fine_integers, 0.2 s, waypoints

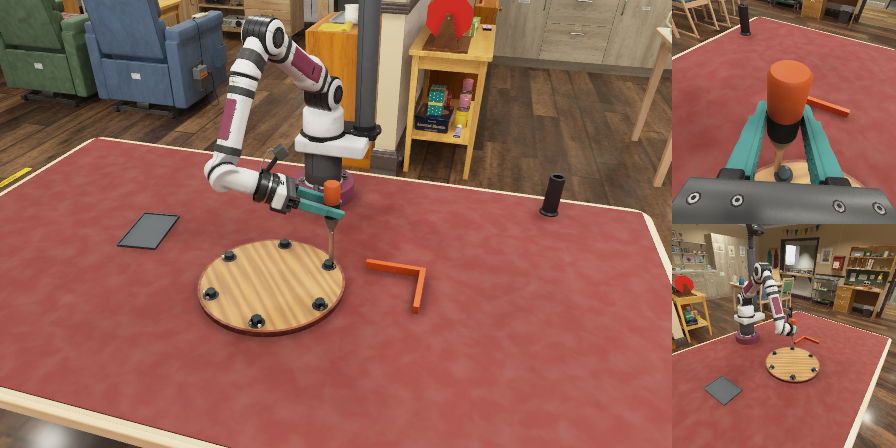R 311 123 155, -35 86 -38, 93 38 0, 34. Camera 1225 368 724, -81 -22 -54, -27 96 1
31135,12262,15471,-11389,-16911,-7607,3447

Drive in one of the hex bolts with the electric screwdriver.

31108,12360,15171,-11372,-16928,-7618,2457
